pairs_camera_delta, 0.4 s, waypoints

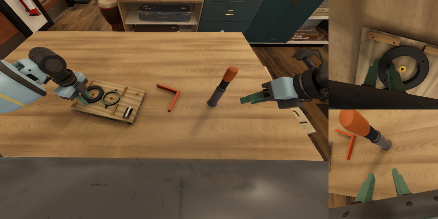R 288 -31 387, -31 18 93, 95 0 32, 38. L -366 -46 544, 1 51 86, 22 -84 50, 21. Base. Camera 491, 0 -51 -86

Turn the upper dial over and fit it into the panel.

L: position x=+0 y=+1 z=+2 grip=-21 | base forward=+0 left=+0 turn_left=+0.0
